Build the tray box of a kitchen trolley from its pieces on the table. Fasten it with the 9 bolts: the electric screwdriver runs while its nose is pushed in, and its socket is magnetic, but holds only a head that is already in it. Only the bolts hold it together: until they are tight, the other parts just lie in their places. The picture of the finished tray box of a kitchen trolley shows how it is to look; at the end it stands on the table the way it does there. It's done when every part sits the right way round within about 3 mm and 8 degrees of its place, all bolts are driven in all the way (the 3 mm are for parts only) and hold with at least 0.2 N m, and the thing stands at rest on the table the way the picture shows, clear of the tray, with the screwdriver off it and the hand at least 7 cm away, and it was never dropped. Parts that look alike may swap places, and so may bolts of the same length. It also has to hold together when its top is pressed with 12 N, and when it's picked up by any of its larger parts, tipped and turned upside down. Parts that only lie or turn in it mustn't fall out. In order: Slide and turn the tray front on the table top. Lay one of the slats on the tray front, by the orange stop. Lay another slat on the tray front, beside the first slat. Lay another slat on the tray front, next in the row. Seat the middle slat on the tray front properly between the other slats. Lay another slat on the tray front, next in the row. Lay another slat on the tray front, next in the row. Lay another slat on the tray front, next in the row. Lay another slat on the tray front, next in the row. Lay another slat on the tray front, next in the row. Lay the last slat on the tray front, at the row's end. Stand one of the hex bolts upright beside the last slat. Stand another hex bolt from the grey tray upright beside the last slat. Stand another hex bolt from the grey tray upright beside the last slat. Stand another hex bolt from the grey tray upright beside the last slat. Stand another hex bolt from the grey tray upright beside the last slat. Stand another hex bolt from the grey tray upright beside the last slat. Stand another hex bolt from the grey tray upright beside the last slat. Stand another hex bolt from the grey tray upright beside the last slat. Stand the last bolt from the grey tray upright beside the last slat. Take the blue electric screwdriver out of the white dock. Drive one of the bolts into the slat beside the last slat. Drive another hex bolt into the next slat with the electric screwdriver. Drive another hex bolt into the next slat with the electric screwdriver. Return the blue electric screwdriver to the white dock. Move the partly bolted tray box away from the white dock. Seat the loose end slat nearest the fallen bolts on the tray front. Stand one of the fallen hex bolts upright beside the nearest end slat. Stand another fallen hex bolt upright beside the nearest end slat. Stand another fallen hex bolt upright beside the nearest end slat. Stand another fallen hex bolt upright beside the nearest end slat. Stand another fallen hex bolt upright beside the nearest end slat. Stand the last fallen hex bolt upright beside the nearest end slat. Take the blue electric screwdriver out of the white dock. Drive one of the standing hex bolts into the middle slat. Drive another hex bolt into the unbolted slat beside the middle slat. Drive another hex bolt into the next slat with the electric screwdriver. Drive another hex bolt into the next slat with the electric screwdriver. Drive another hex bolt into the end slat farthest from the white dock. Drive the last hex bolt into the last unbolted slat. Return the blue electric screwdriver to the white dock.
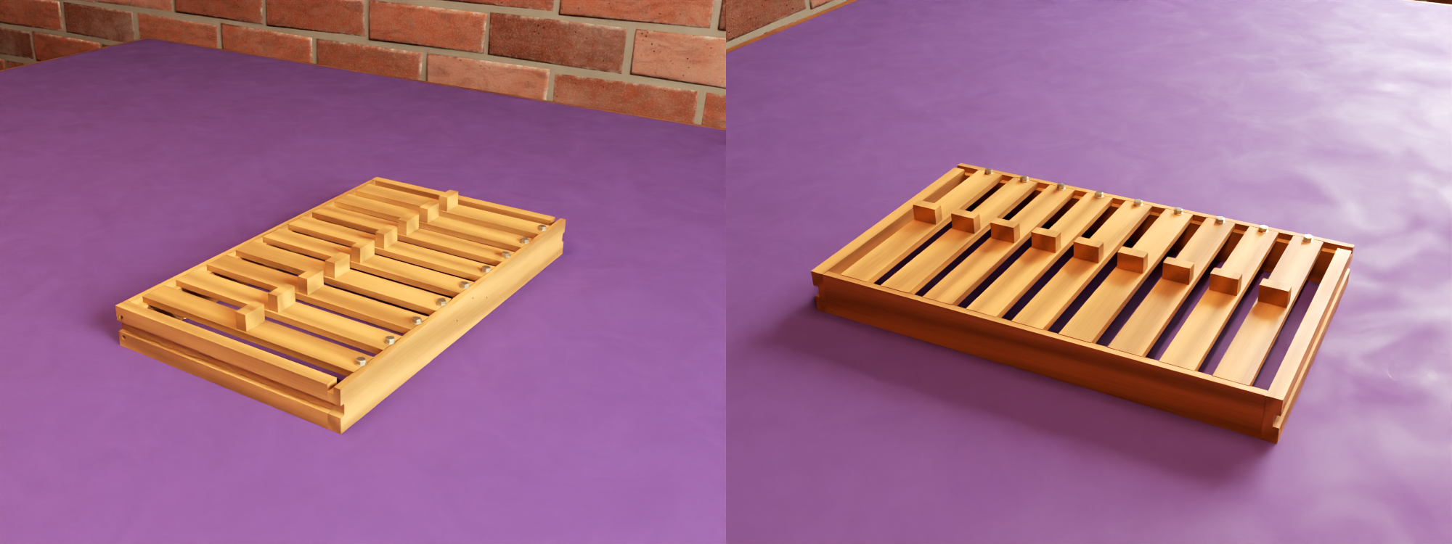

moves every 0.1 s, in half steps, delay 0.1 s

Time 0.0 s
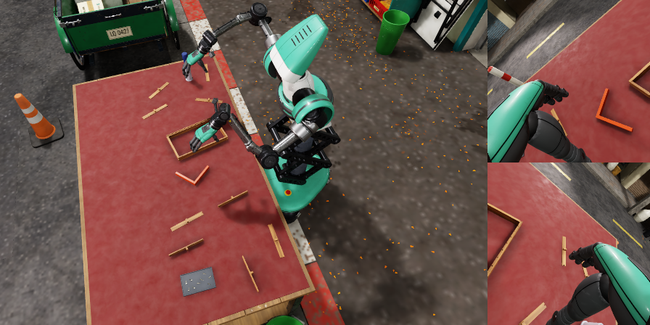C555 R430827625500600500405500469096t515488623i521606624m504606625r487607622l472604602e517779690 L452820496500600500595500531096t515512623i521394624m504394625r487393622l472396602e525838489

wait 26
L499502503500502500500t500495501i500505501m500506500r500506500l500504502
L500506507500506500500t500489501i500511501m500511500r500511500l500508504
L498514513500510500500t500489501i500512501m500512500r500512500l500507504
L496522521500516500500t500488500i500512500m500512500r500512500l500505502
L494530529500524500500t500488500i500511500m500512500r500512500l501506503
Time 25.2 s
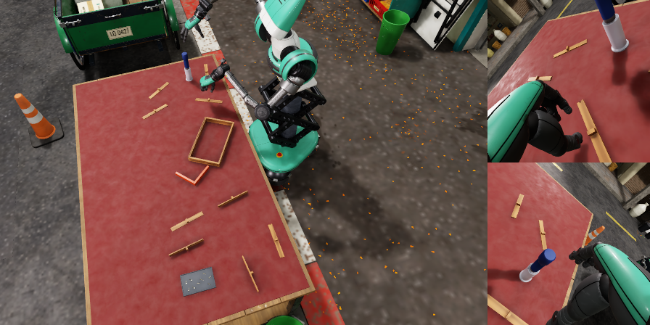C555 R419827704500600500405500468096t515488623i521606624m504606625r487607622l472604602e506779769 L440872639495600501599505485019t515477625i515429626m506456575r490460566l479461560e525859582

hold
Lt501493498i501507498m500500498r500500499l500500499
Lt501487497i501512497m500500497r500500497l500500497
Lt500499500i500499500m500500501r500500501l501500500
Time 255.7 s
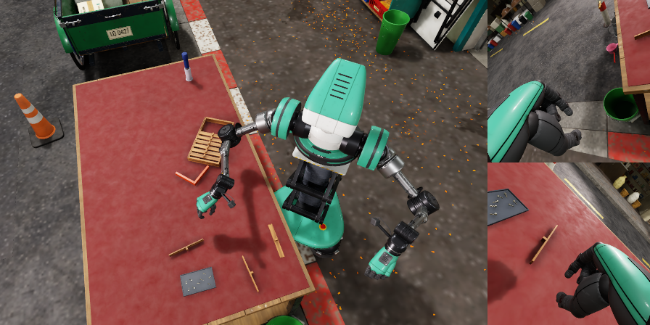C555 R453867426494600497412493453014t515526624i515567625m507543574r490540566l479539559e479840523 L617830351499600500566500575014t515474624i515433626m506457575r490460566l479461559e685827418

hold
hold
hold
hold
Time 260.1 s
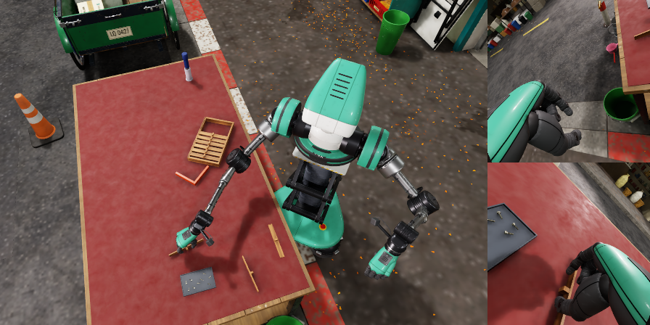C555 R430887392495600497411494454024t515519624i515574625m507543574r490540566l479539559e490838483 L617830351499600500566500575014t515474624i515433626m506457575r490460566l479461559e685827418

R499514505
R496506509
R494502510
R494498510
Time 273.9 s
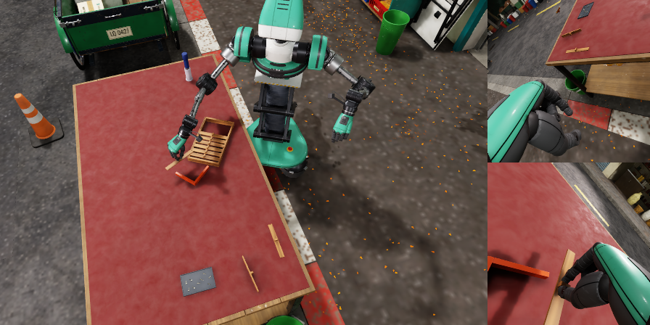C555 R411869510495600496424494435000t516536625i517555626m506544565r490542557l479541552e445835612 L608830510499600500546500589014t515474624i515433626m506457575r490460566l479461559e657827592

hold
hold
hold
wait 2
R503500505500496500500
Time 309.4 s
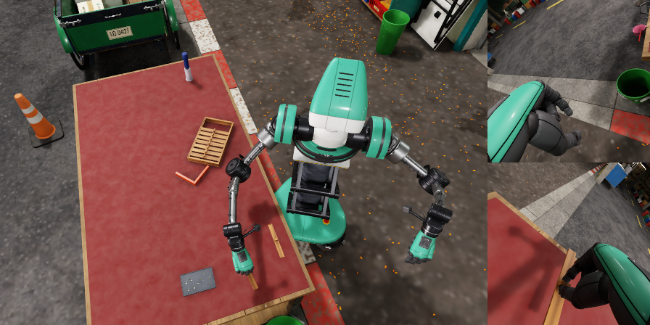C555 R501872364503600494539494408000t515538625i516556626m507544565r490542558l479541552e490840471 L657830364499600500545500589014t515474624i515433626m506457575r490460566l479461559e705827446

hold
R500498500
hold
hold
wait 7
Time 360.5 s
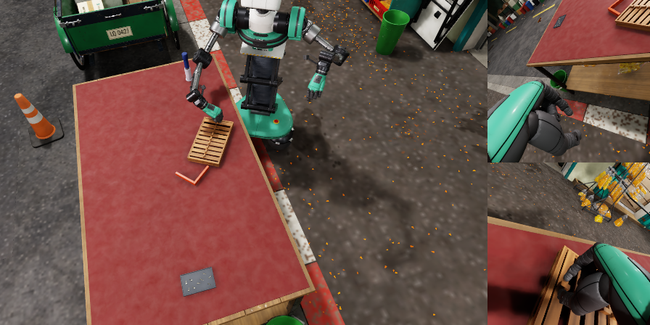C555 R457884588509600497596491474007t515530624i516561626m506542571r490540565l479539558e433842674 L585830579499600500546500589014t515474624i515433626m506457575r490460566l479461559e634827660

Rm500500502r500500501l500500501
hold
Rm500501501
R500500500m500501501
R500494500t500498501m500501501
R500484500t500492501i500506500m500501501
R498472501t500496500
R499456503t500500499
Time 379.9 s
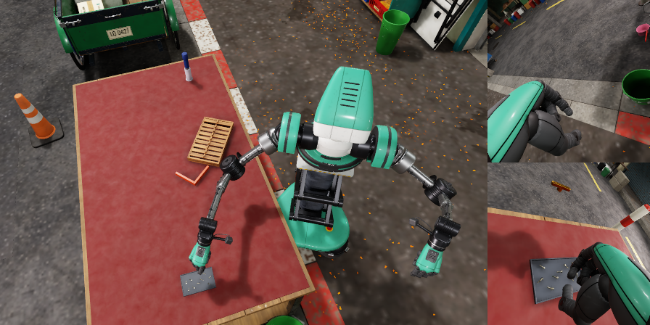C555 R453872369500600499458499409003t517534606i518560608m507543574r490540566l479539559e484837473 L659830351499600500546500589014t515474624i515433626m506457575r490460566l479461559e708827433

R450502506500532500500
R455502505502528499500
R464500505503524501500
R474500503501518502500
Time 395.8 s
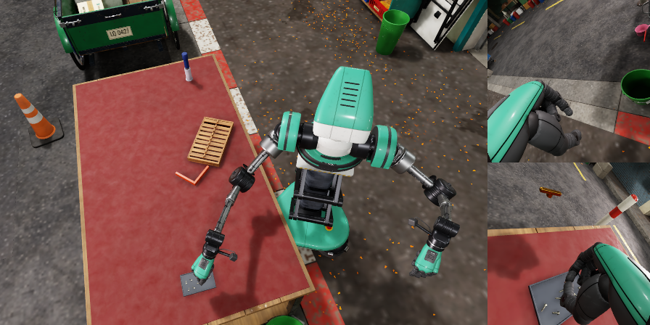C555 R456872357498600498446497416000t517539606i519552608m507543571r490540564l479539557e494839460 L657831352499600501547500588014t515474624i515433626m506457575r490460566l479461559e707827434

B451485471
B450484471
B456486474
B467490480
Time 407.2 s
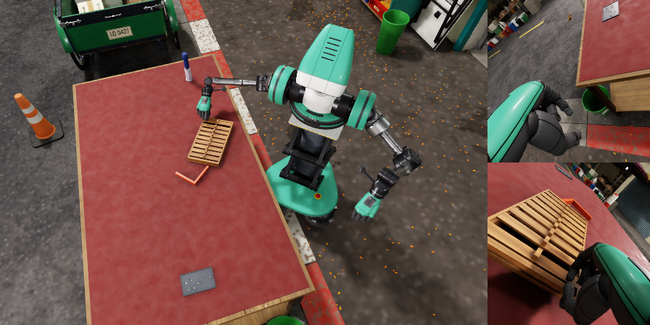C555 R441889594499598480476480405000t517537605i519555608m507543571r490540564l479539557e526854632 L615830407499600500567500574014t515474624i515433626m506457575r490460566l479461559e683827473

hold
hold
Rt500498501
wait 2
R500498500
R500494500
R498486501
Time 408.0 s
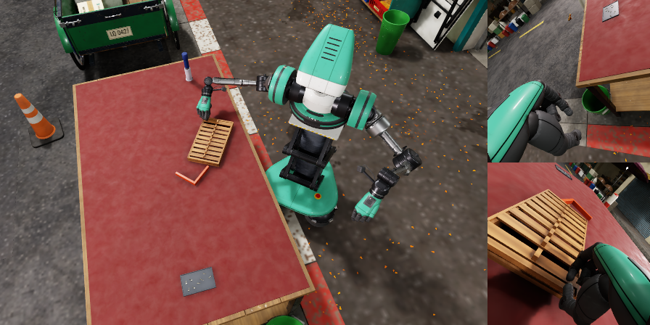C555 R441888594499598480476480405000t517535606i519555608m507543571r490540564l479539557e526854632 L615830407499600500567500574014t515474624i515433626m506457575r490460566l479461559e683827473

R495476503t500499500i499505500m500500501r500500501l500500501
R486454504t500500499m500500502r500500502l500500502
R479436503m500500503
R479440503
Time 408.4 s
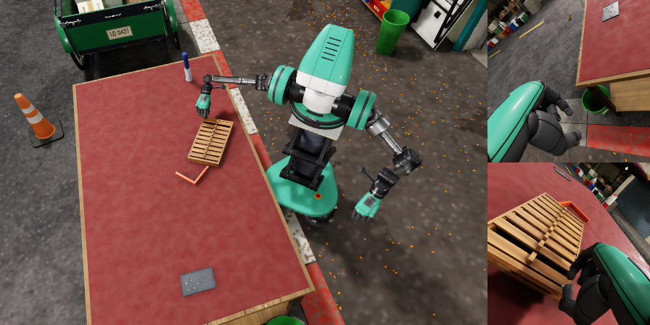C555 R440883595499598480476480405002t517534606i518559608m507543572r490540565l479539558e524853633 L615830407499600500567500574014t515474624i515433626m506457575r490460566l479461559e683827473

R484454505
R492476502t500500501
R498492501
hold
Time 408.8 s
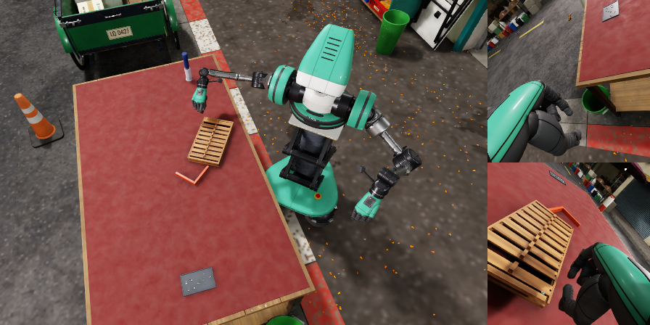C555 R436873595499598480476480405003t517534606i518560608m507543574r490540566l479539559e520849634 L615830407499600500567500574014t515474624i515433626m506457575r490460566l479461559e683827473

hold
hold
hold
hold
hold
hold
R500500500
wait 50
B502502500
B507505500
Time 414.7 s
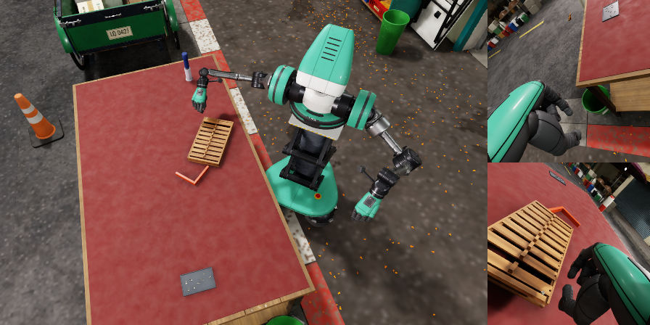C555 R436873595499598480476480405003t517534607i518560608m507543574r490540566l479539559e520849634 L615830407499600500567500574014t515474624i515433626m506457575r490460566l479461559e683827473

B513509500
B519512500
B524516500
B529520500
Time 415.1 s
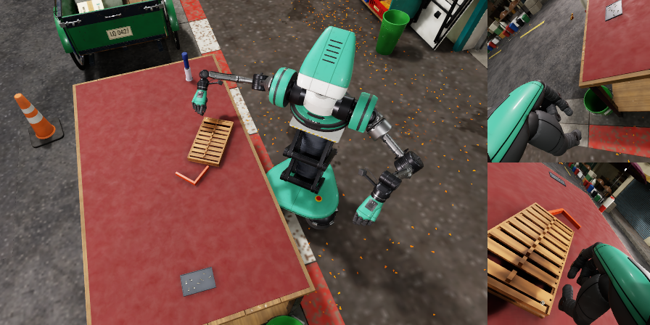C555 R437873590499598479476480405003t517534607i518560608m507543574r490540566l479539559e521849627 L616830401499600500567500574014t515474624i515433626m506457575r490460566l479461559e684827467

B533523500
B537525500
B540528500
B543530500
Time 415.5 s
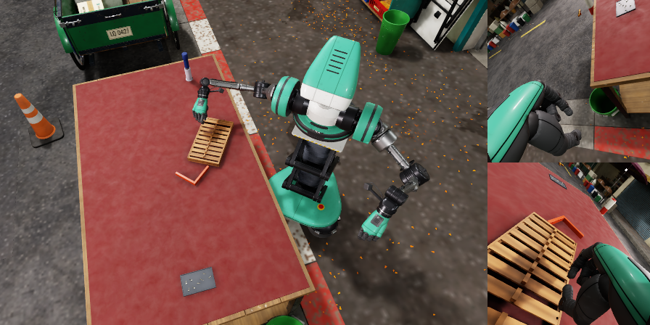C555 R439873573499598479476480405003t517534607i518560608m507543574r490540566l479539559e523849611 L618830384499600500567500574014t515474624i515433626m506457575r490460566l479461559e686827450

B545531500
B546531500
B546531500
B545531500
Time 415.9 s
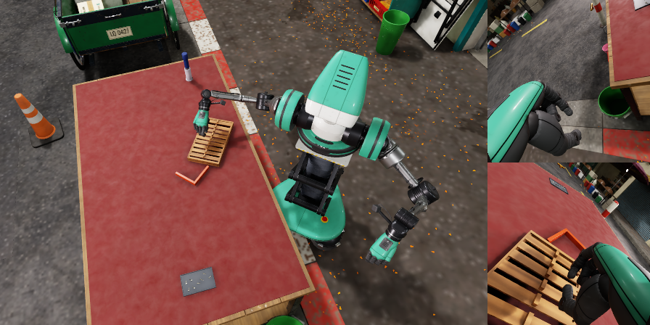C555 R443873549499598480476480405003t517534607i518560608m507543574r490540566l479539559e526849588 L621830361499600500567500574014t515474624i515433626m506457575r490460566l479461559e689827427

B543530500
B541529500
B539527500
B535524500
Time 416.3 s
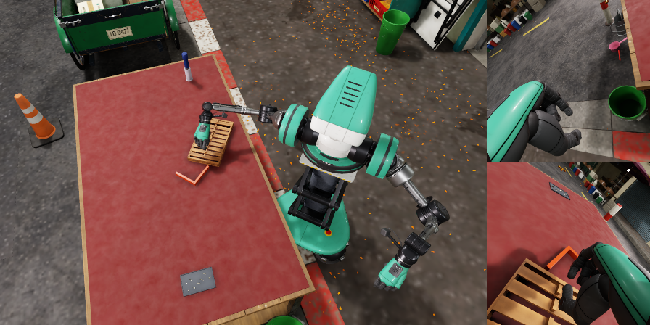C555 R446873526499598480476480405003t517534607i518560608m507543574r490540566l479539559e529849565 L624830338499600500567500574014t515474624i515433626m506457575r490460566l479461559e693827404

B530521500
B526518500
B521514500
B515510500
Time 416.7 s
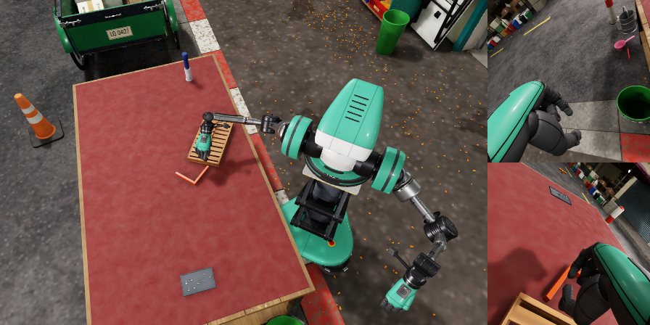C555 R448873510499598480476480405003t517534607i518560608m507543574r490540566l479539559e531849549 L627830321499600500567500574014t515474624i515433626m506457575r490460566l479461559e695827388

B509506500
hold
hold
hold
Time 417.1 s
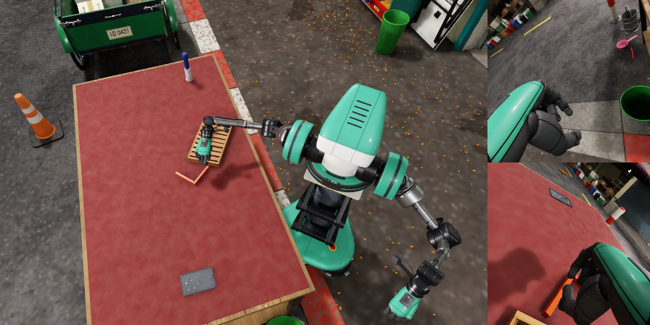C555 R448873504499598480476480405003t517534607i518560608m507543574r490540566l479539559e532849543 L627830316499600501567500574014t515474624i515433626m506457575r490460566l479461559e695827383

hold
hold
hold
hold
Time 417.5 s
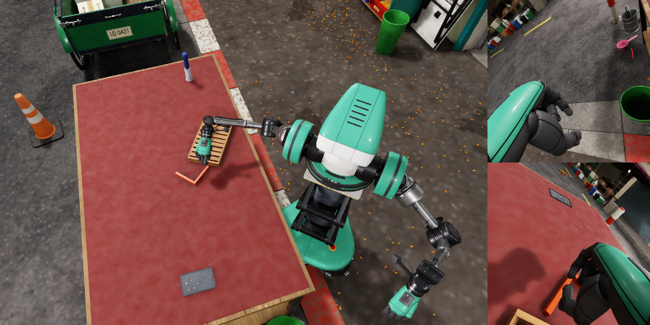C555 R448873505499598480476480405003t517534607i518560608m507543574r490540566l479539559e532849543 L627830316499600500567500574014t515474624i515433626m506457575r490460566l479461559e695827383

hold
hold
hold
hold
R501500497
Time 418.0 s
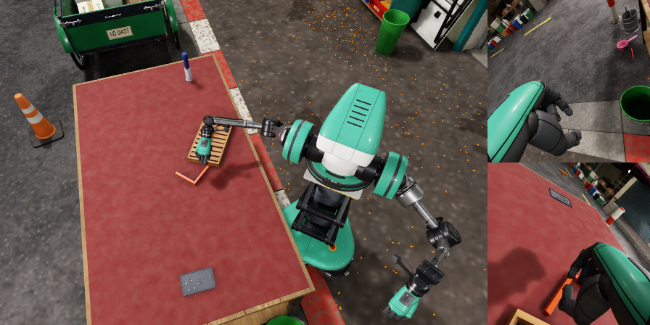C555 R448873505499598480476480405003t517534607i518560608m507543574r490540566l479539559e532849543 L627830317499600500567500574014t515474624i515433626m506457575r490460566l479461559e695827383

R500500488
R499500475
R499502454503500501500
R498504437
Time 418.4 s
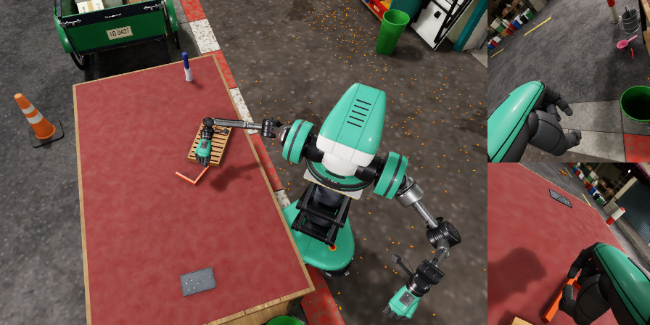C555 R448873501499598480476480405003t517534607i518560608m507543574r490540566l479539559e532850543 L627830317499600500567500574014t515474624i515433626m506457575r490460566l479461559e695827383

R497504419503498501500
R494504406503498501500
R496504401503498501500
R498504400502500499500
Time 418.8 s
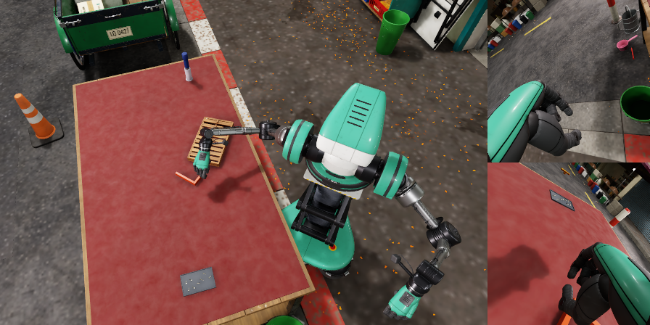C555 R448874483499598483477483404003t517534607i518560608m507543574r490540566l479539559e528851540 L627830317499600500567500574014t515474624i515433626m506457575r490460566l479461559e695827383

R496506401503500501500
R497506403503500501500e459492482
R499506402503498501500
R500506401503498501500
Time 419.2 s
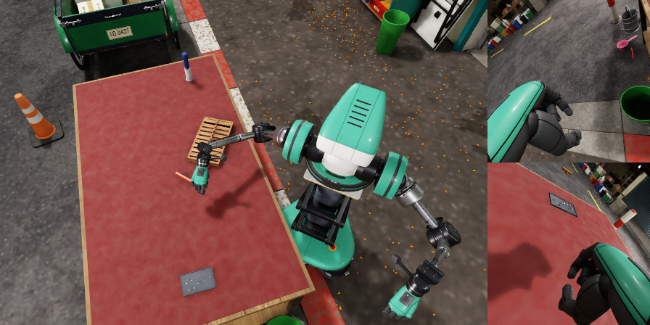C555 R447876461500599485478486404003t517534607i518560608m507543574r490540566l479539559e520850536 L627830317499600500567500574014t515474624i515433626m506457575r490460566l479461559e695827383

R498504400503500501500
R498506400
R498506400503500501500
R498504400
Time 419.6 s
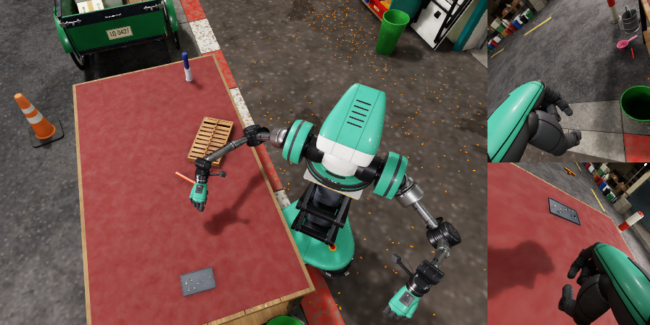C555 R447877440500599488479488403003t517534607i518560608m507543574r490540566l479539559e509847529 L627830317499600500567500574014t515474624i515433626m506457575r490460566l479461559e695827383

R498504400501500502500
R498506400501500502500
R496504401503498501500
R495504404
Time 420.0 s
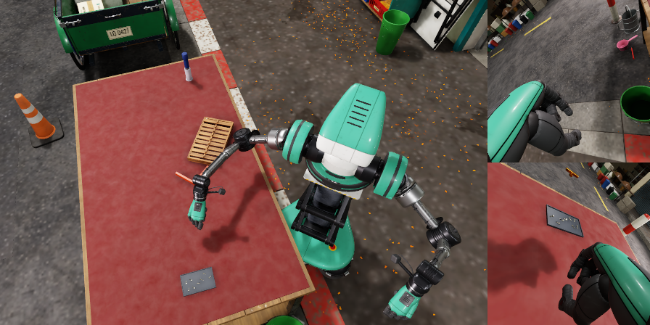C555 R447879418500600491480491403003t517534607i518560608m507543574r490540566l479539559e497842518 L627830317499600500567500574014t515474624i515433626m506457575r490460566l479461559e695827383

R495506404501500502500
R497508403501500502500
R498506400503500501500
R497506398
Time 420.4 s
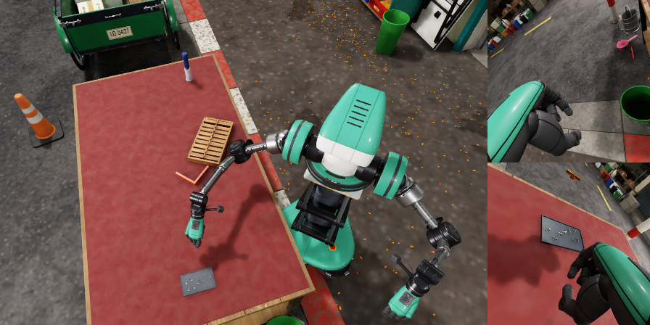C555 R446880398500600493480493402003t517534607i518560608m507543574r490540566l479539559e491842499 L627830317499600500567500574014t515474624i515433626m506457575r490460566l479461559e695827383

R497506398503500501500
R498504400
R500502412501498502500
R500502428501498502500
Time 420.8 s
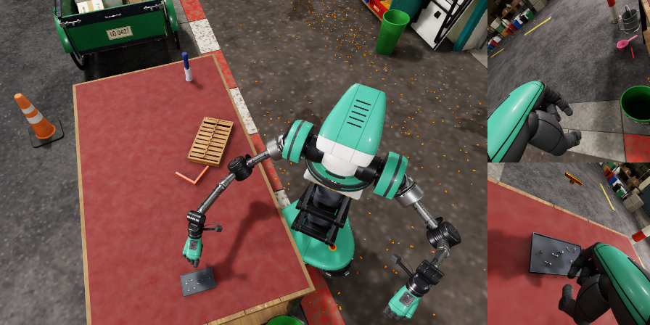C555 R445881376500600495481496402003t517534607i518560608m507543574r490540566l479539559e492843475 L627830316499600500567500574014t515474624i515433626m506457575r490460566l479461559e695827383

R501502449
R501502469501500502500
R499502487
R500500496
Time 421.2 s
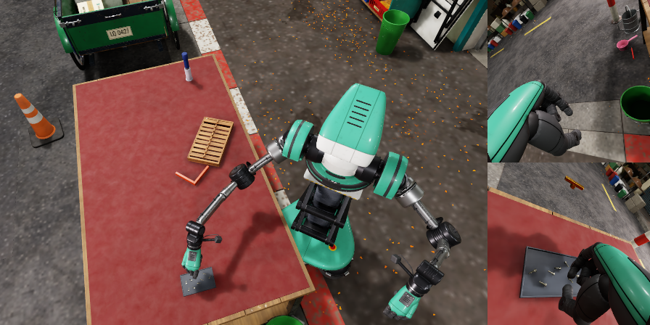C555 R445882367500600497481497402003t517534607i518560608m507543574r490540566l479539559e495840462 L627830316499600500567500574014t515474624i515433626m506457575r490460566l479461559e695827383

hold
hold
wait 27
R504506500
R511518498500502500500
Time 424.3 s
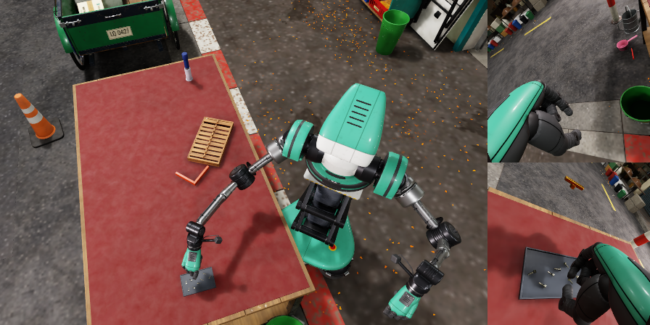C555 R445882366499600497481496402003t517534607i518560608m507543574r490540566l479539559e495839461 L627830317499600500567500574014t515474624i515433626m506457575r490460566l479461559e695827383

R520534498500506500500
R529546497500508500500
R524544498500506500500
R516534500500504500500
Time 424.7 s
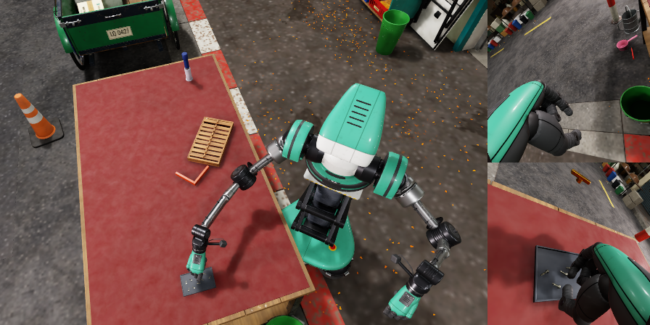C555 R450890366499600497477497403003t517534607i518560608m507543574r490540566l479539559e496843463 L627830317499600500567500574014t515474624i515433626m506457575r490460566l479461559e695827383

R505522501
R501512502
R500506500
hold
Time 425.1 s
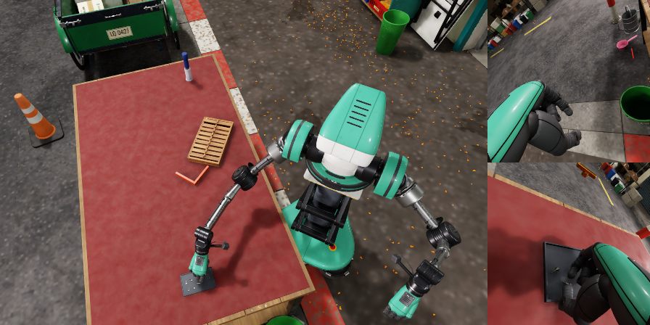C555 R451894366499600497476497403003t517534607i518560608m507543574r490540566l479539559e498846464 L627830317499600500567500574014t515474624i515433626m506457575r490460566l479461559e695827383

hold
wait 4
R499502503
hold
R500502500
